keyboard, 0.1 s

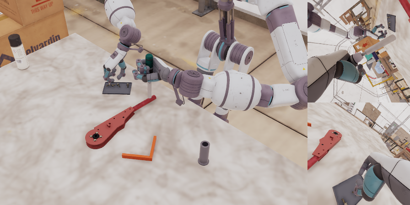R -228 1137 1466, -1 100 -1, -84 -1 -54, 6, tips 24 39 134, 26 77 135, 8 54 93. L -113 834 1137, -100 -2 -7, 7 9 -99, 0, tips 47 -76 128, 30 -50 81, 7 -50 80. Base. Camera 1970, -2 66 75, 100 3 0

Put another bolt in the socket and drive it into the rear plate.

R> f5 w13 x1 L> a18 r2 w12 q1
